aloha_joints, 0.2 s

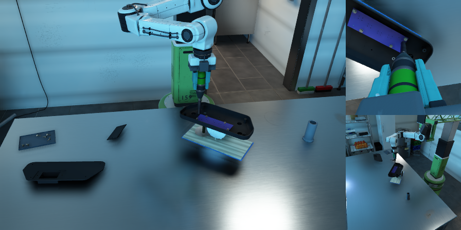R joints 74 81 -89 117 -97 95 -136, 690 -96 276, 0 0 -100, -1 -100 0, 35. Torso joints 492. Base. Camera 1739 -351 844, -83 12 -55, 14 99 0
[1.286, 1.421, -1.555, 2.049, -1.697, 1.650, -2.376, 0.38, 0.492, 0.000, 0.000, 0.000]

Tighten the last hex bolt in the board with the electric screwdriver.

[1.302, 1.412, -1.574, 2.037, -1.716, 1.637, -2.402, 0.00, 0.492, 0.000, 0.000, 0.000]
